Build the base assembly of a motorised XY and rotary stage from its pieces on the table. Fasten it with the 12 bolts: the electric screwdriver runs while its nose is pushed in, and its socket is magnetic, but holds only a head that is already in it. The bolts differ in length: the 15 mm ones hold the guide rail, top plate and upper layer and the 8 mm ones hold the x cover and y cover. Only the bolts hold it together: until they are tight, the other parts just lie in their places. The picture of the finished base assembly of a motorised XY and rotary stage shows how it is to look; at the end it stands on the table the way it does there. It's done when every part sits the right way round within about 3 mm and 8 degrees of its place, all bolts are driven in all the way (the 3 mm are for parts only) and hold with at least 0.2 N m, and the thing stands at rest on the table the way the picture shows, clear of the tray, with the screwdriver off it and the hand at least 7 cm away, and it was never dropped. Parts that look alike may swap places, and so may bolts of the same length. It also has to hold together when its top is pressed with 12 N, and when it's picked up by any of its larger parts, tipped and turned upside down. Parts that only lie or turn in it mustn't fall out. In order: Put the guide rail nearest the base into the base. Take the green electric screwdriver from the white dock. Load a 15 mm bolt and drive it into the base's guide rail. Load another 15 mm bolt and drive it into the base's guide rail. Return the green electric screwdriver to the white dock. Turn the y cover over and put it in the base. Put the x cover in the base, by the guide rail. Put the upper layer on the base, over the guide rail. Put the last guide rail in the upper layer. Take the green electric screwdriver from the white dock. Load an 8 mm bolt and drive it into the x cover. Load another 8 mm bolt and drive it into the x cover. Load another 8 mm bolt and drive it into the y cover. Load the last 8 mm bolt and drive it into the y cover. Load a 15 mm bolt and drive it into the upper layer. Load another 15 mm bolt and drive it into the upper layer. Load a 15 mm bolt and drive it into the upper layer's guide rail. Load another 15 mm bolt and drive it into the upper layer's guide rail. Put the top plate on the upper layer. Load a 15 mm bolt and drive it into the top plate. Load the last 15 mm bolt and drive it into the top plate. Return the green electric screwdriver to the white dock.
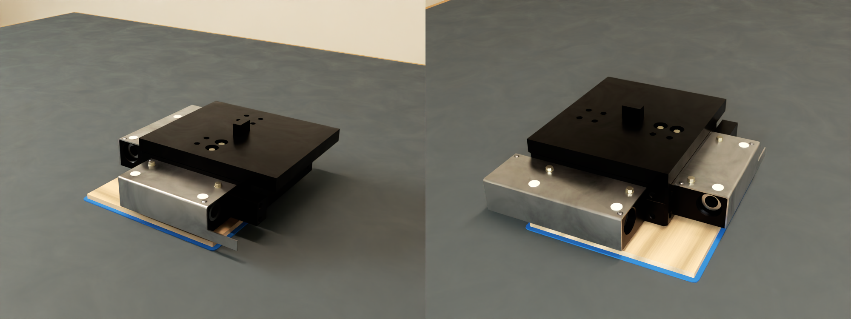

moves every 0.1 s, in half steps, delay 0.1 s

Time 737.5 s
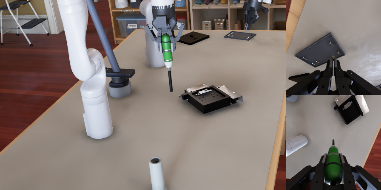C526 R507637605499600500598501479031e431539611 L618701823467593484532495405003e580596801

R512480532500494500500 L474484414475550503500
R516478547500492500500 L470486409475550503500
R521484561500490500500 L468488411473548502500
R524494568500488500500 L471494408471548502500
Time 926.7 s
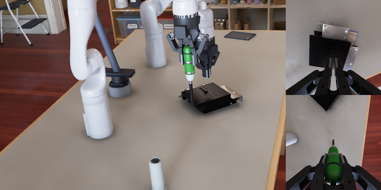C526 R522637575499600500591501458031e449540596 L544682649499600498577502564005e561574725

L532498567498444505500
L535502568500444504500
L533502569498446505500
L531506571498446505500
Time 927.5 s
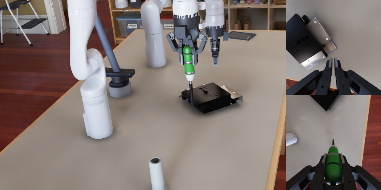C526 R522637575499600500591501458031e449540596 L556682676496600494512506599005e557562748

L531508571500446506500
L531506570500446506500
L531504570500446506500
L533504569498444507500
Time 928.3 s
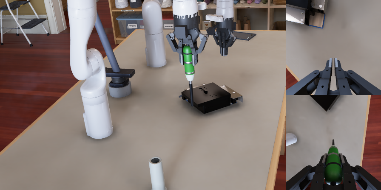C526 R522637575499600500591501458031e449540596 L570686707493599489433503574005e549554770

L531504570501446508500
L531504571501444508500
L530504568501444508500
L532504567502446510500
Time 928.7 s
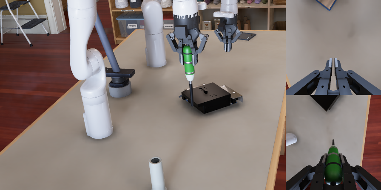C526 R522637575499600500591501458031e449540596 L576686720492599487411499546005e547554775

L533506569504446509500
L533506571504446509500
L531506570502446510500
L531504570502446512500
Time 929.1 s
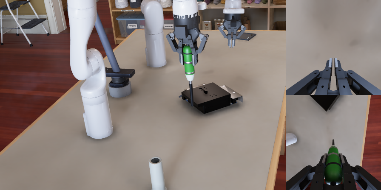C526 R522637575499600500591501458031e449540596 L583687734490598485401492508005e545554780

L531504570502446512500
L531504570504446511500
L531504570504446511500
L530506568504446511500
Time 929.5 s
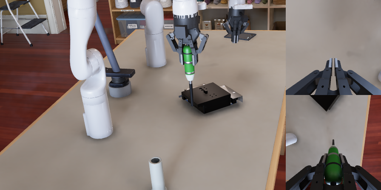C526 R522637575499600500591501458031e449540596 L589688749489598483406484469005e546555785

L533506569504446511500
L533508569504446511500
L533504569504448511500
L529504570503448514500
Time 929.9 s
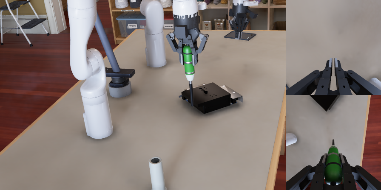C526 R522637575499600500591501458031e449540596 L597689765488597480430477432005e550559790

L529502570505446513500
L531504570505446513500
L531506570505448513500
L531506571506448515500
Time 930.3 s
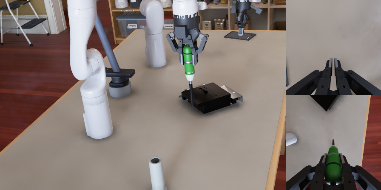C526 R522637575499600500591501458031e449540596 L602690777486597478459475412005e553561792

L529506570506446515500
L531508570506446515500
L531510571506446515500
L531510570506448515500
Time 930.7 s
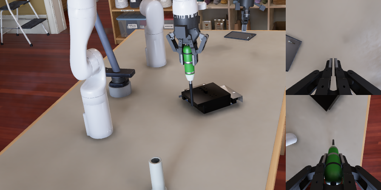C526 R522637575499600500591501458031e449540596 L609691794485596476504476403005e561570797

L530508568506448515500
L530508568506448517500
L531508565506448517500
L531510565508448516500
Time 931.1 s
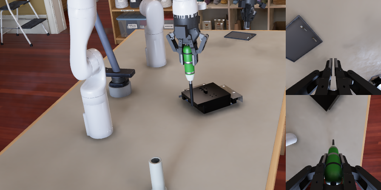C526 R522637575499600500591501458031e449540596 L615693807483595474538482409005e566576800

L531514563508448516500
L527524560506450517500
L522534553506456515500
L516540541504464511500
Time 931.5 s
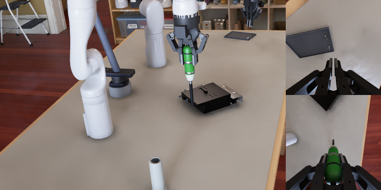C526 R522637575499600500591501458031e449540596 L621696822482594472573494432005e575592807

L512540525505474507500
L508538514503486503500
L504534505
L501526504500500500500
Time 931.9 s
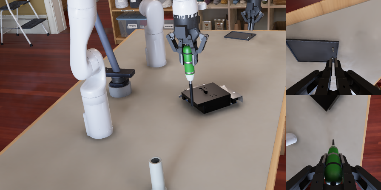C526 R522637575499600500591501458031e449540596 L624704826482594471583499444005e578599810

L499520503
L501512502
hold
hold
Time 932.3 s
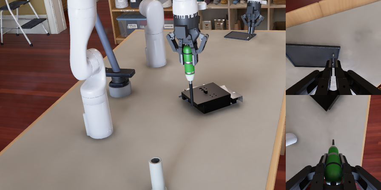C526 R522637575499600500591501458031e449540596 L624708827481594471583499444005e578601810

hold
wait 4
L500502500
L499504498
L497508499
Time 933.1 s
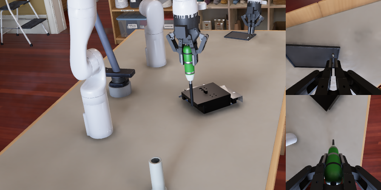C526 R522637575499600500591501458031e449540596 L624708827482594471583499444005e578601810

L497508499
L499508498
L500508500
L500508500
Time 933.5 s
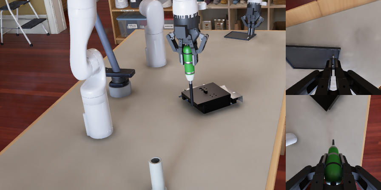C526 R522637575499600500591501458031e449540596 L623710826482594471583499444005e578601810

L500506500
L502504499
hold
hold
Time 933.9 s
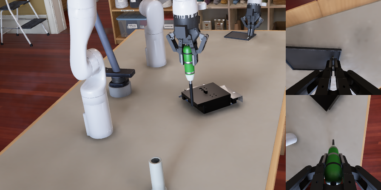C526 R522637575499600500591501458031e449540596 L623711827481594471583499444005e579602810

hold
hold
hold
L502502499500500500495
hold
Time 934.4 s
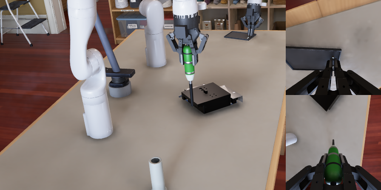C526 R522637575499600500591501458031e449540596 L623711827481594471583499444004e579602811

hold
hold
hold
hold
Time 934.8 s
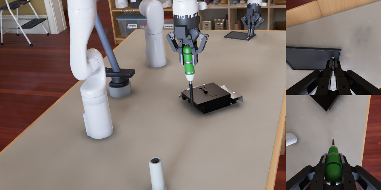C526 R522637575499600500591501458031e449540596 L623711827481594471583499444004e579602811

hold
hold
hold
hold
hold
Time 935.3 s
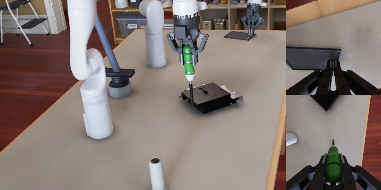C526 R522637575499600500591501458031e449540596 L623711827481594471583499444002e579602810

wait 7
L500500500
L500490500
L500476500
L499460496500504500500
L494452489497512499500
L486454475495524498500
